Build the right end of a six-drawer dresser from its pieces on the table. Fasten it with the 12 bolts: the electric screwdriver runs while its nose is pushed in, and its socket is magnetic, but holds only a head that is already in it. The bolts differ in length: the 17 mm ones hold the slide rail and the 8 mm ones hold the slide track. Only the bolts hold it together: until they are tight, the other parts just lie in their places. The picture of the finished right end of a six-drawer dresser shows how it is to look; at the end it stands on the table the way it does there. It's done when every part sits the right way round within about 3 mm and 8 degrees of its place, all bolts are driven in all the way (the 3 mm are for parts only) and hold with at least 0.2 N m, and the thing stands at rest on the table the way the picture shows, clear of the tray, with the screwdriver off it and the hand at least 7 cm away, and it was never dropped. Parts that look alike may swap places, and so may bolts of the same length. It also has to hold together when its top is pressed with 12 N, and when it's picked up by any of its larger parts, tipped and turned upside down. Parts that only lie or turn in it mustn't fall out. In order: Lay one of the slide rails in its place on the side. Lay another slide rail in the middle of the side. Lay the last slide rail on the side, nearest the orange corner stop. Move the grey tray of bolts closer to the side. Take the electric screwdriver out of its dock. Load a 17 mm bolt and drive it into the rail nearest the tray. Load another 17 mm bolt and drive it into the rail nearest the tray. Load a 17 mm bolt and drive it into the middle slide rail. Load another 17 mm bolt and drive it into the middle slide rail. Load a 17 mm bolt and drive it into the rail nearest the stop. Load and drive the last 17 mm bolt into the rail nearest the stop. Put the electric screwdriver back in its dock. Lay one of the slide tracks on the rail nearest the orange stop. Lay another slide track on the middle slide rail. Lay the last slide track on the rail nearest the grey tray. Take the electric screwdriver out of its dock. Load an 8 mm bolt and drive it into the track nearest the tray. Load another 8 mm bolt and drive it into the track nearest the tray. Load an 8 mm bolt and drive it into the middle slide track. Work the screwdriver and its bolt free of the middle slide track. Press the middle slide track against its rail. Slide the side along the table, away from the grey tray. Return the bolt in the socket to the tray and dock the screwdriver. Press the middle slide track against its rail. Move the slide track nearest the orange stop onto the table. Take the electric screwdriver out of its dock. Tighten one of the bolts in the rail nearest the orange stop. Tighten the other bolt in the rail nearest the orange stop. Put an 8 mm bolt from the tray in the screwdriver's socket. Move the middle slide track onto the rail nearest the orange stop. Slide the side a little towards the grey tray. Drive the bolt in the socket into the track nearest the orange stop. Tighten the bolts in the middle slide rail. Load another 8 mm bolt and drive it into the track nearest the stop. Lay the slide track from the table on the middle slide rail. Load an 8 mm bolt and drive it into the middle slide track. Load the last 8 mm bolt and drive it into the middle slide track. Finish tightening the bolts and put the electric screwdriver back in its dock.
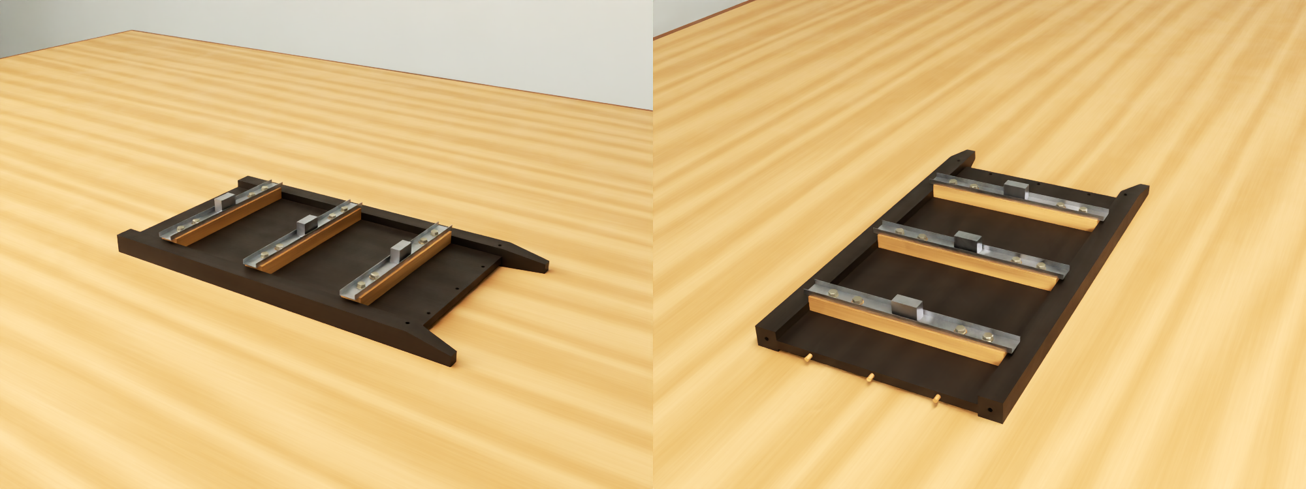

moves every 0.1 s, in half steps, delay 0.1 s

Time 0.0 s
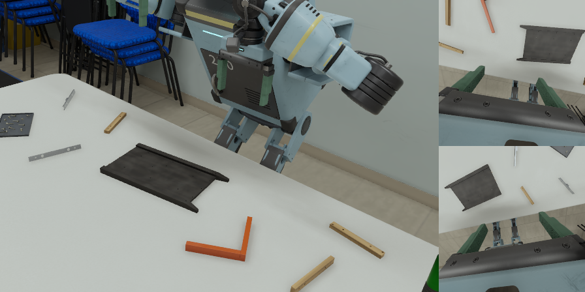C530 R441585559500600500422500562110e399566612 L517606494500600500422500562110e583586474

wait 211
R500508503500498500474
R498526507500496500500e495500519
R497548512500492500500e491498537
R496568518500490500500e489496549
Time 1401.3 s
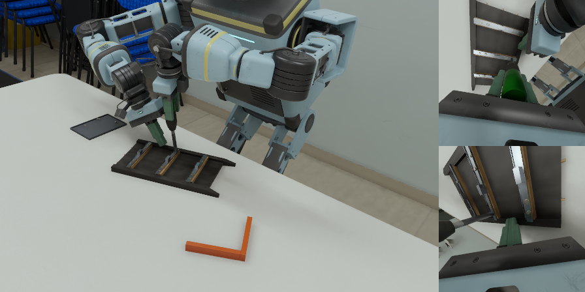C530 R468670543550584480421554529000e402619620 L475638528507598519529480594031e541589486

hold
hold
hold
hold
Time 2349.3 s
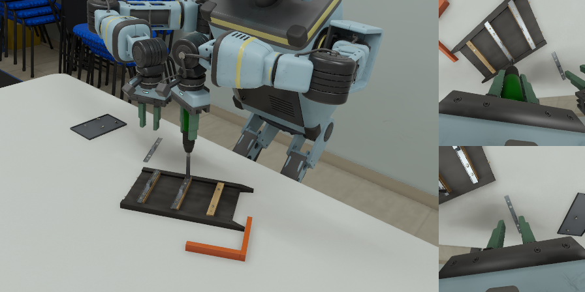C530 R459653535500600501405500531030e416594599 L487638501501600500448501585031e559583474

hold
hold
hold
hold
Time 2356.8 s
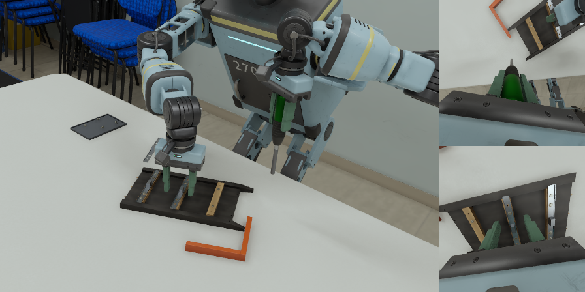C530 R484667481501600500402501519050e460604554 L539616478500600500448500585031e613580470

hold
hold
R500500500
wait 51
R501498504500500500467
R502490519500502500500
R503486530
R505496526
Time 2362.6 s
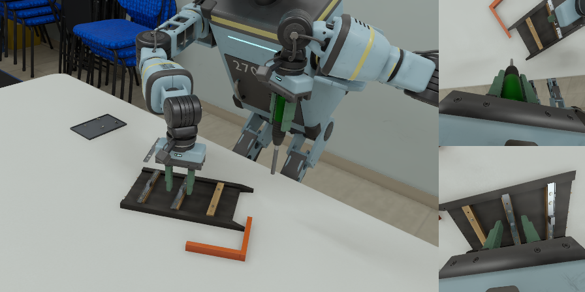C530 R484666482501600500402500520033e458603555 L539616478500600500448500585031e613580470

R505506516
hold
R501502502
hold
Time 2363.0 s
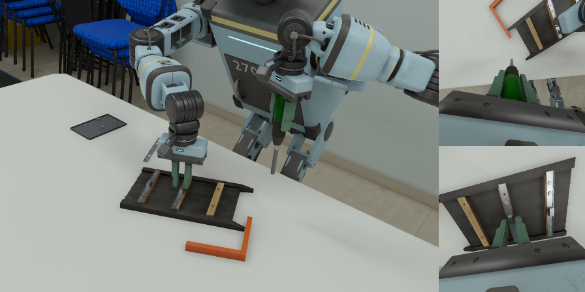C530 R485666486500600500402500520017e454603556 L539616478500600500448500585031e613580470

hold
hold
hold
R500500500500502500500
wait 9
R500502500
R502504499
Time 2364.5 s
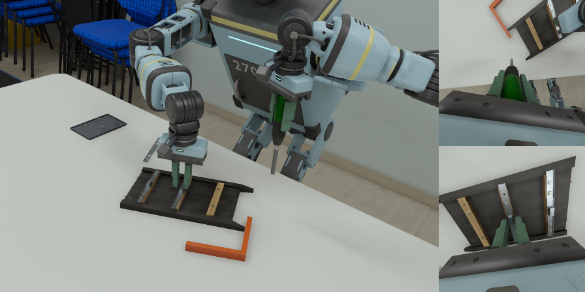C530 R485666486501600500402501521017e454603556 L539616478500600500448500585031e613580470

R503506498
R503508498
hold
R498504501
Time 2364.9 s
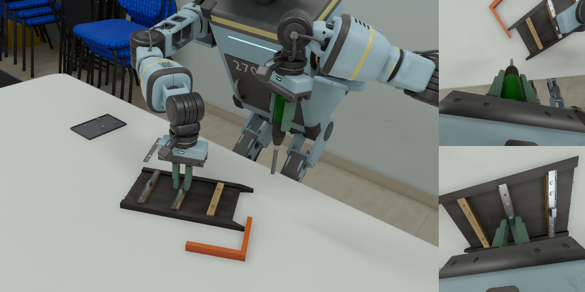C530 R485668486501600500402500521017e455604556 L539616478500600500448500585031e613580470

R498502501500500500497
R498502501500500500508
R500500500500500500497
hold
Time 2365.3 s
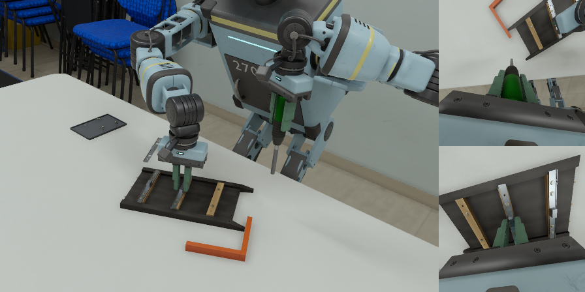C530 R485668486501600500402500521014e455604556 L539616478500600500448500585031e613580470

R501500502500500500497
hold
hold
hold
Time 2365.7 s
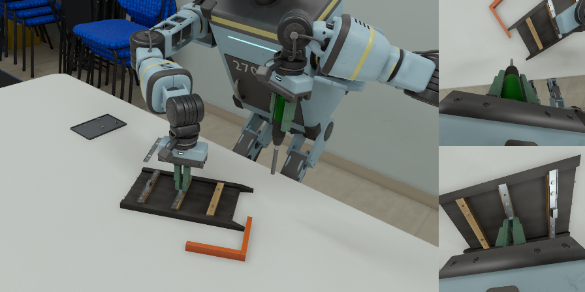C530 R485668486501600500402500521007e455604556 L539616478500600500448500585031e613580470

hold
hold
hold
hold
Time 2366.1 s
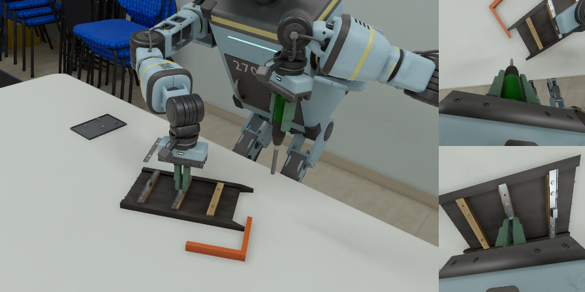C530 R485668486501600500402500521007e455604556 L539616478500600500448500585031e613580470

hold
hold
hold
hold
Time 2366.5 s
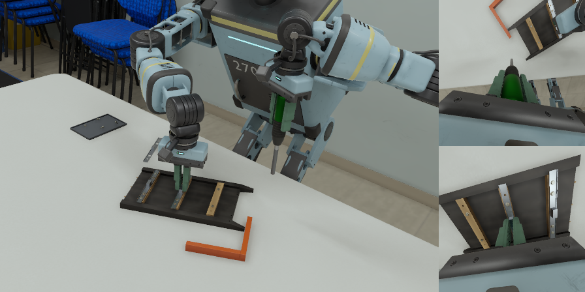C530 R485668486501600500402500521007e455604556 L539616478500600500448500585031e613580470

hold
hold
hold
hold
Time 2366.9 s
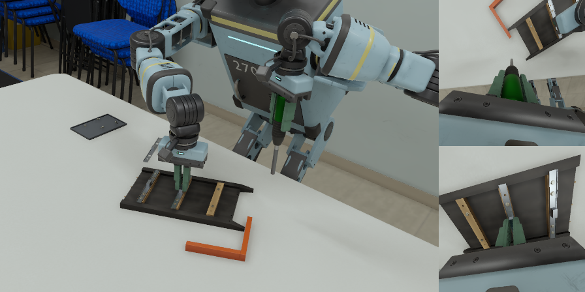C530 R485668486500600500402500521007e455604556 L539616478500600500448500585031e613580470

hold
hold
hold
R500500500
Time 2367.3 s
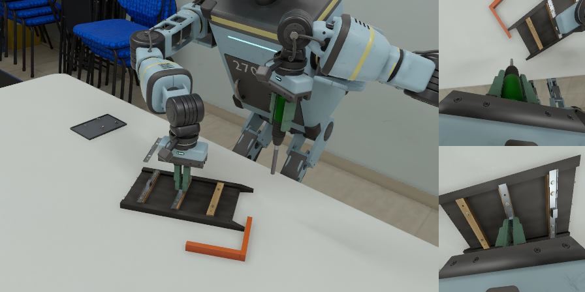C530 R485668486500600500402500521007e455604556 L539616478500600500448500585031e613580470

R500500500500498500500
hold
hold
hold
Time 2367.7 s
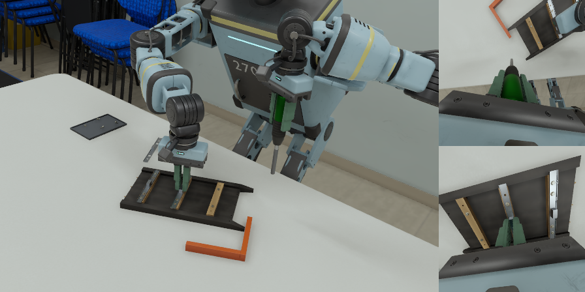C530 R485668486500600500402500520007e455604556 L539616478500600500448500585031e613580470

hold
hold
hold
hold
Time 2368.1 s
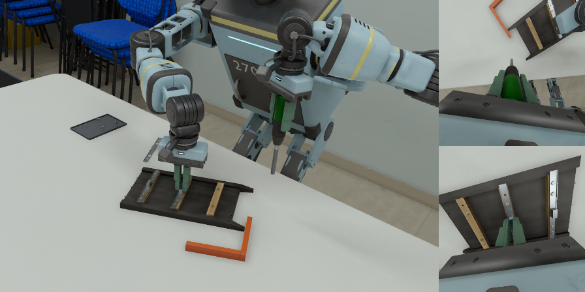C530 R485668486500600500402500520007e455604556 L539616478500600500448500585031e613580470

hold
hold
hold
hold
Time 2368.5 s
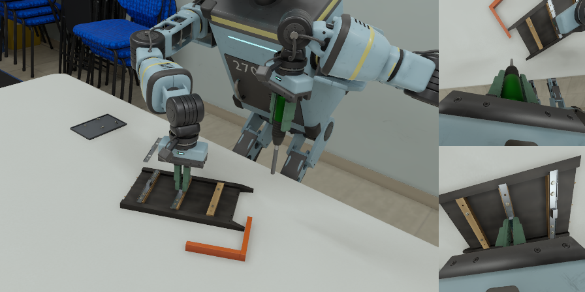C530 R485668486500600500402500520007e455604556 L539616478500600500448500585031e613580470

hold
hold
hold
hold
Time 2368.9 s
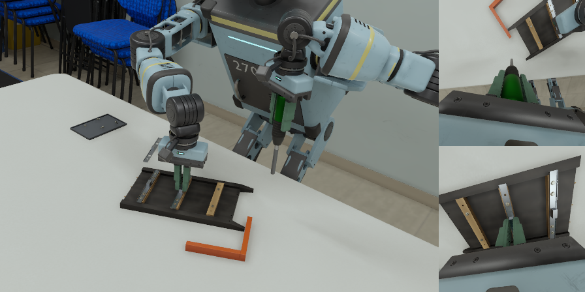C530 R485668486500600500402500520007e455604556 L539616478500600500448500585031e613580470

hold
hold
hold
hold
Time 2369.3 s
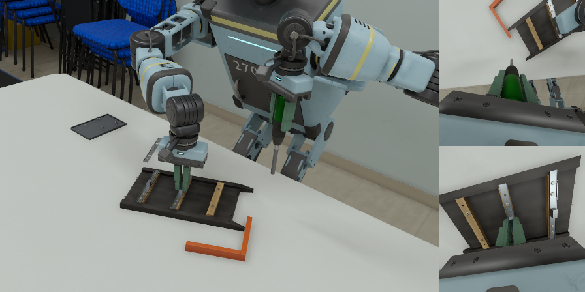C530 R485668486500600500402500520007e455604556 L539616478500600500448500585031e613580470

hold
hold
hold
hold
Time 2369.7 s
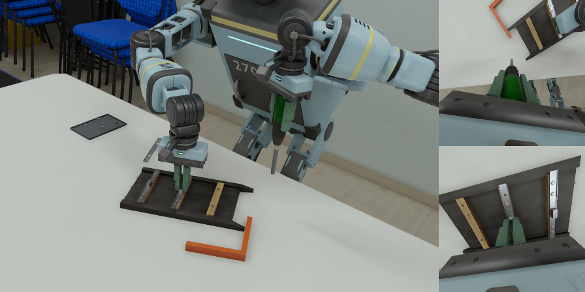C530 R485668486500600500402500520007e455604556 L539616478500600500448500585031e613580470

hold
hold
hold
hold
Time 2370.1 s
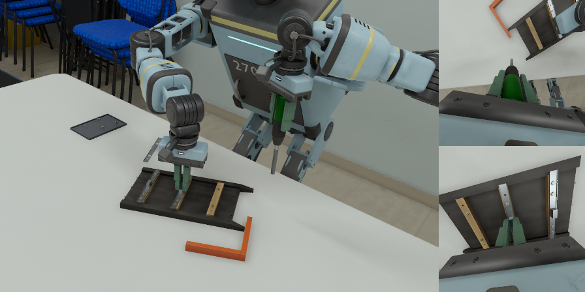C530 R485668486500600500402500520007e455604556 L539616478500600500448500585031e613580470

hold
hold
hold
hold
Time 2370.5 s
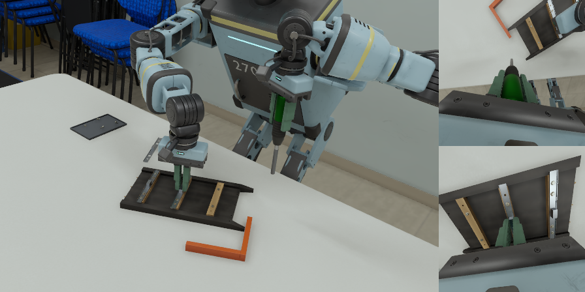C530 R485668486500600500402500520007e455604556 L539616478500600500448500585031e613580470

hold
hold
hold
hold
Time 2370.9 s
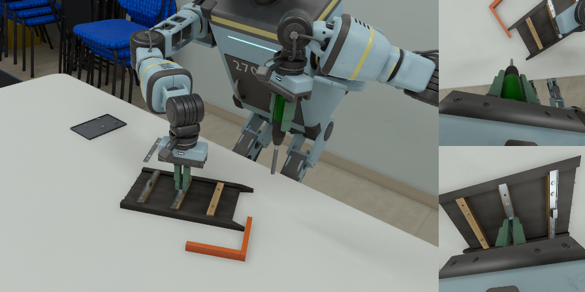C530 R485668486500600500402500520007e455604556 L539616478500600500448500585031e613580470

hold
hold
hold
hold
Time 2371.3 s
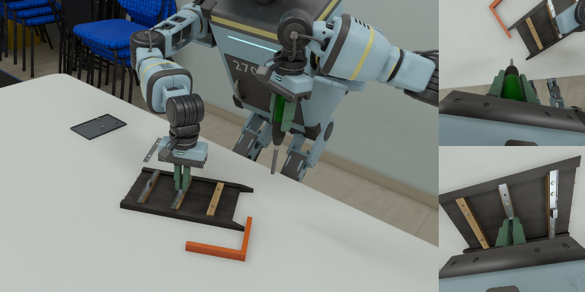C530 R485668486500600500402500520007e455604556 L539616478500600500448500585031e613580470

hold
hold
R502500499
R502500499500498500500
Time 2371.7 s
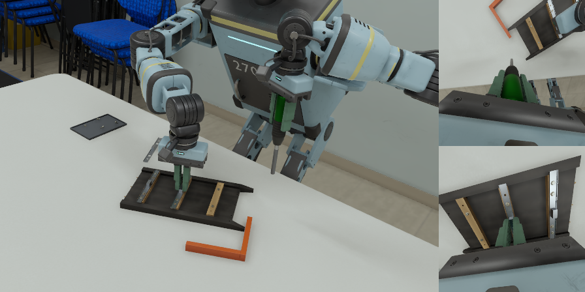C530 R485668486500600500402500520007e455604556 L539616478500600500448500585031e613580470

hold
hold
hold
hold
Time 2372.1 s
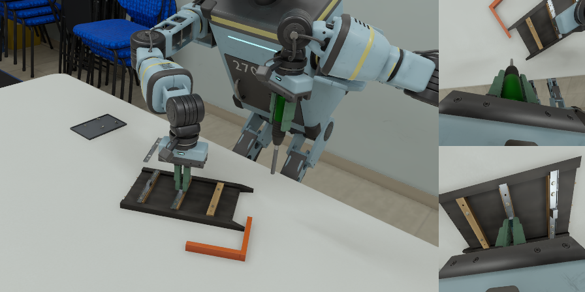C530 R485668486500600500402500520007e455604556 L539616478500600500448500585031e613580470

hold
hold
hold
hold
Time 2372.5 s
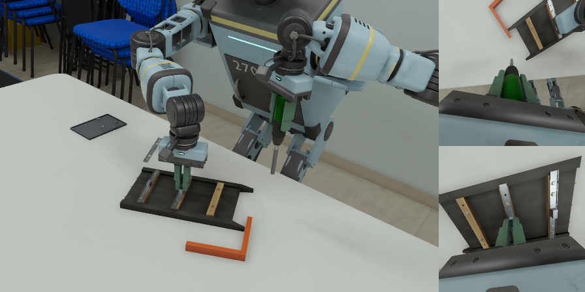C530 R485668486500600500402500520007e455604556 L539616478500600500448500585031e613580470

hold
hold
hold
hold
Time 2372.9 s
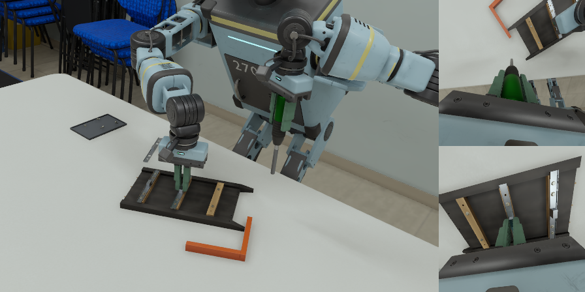C530 R485668486500600500402500520007e455604556 L539616478500600500448500585031e613580470

hold
hold
hold
hold
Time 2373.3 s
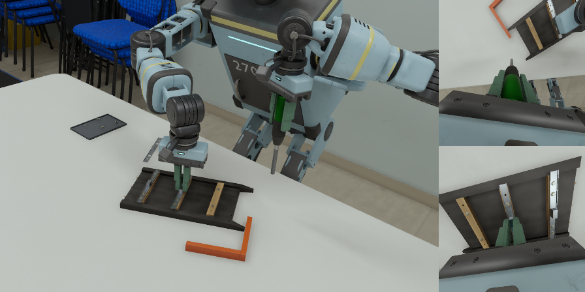C530 R485668486500600500402500520007e455604556 L539616478500600500448500585031e613580470

hold
hold
hold
hold
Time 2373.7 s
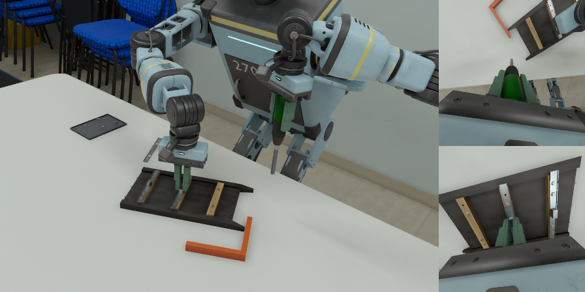C530 R485668486500600500402500520007e455604556 L539616478500600500448500585031e613580470

hold
hold
hold
hold
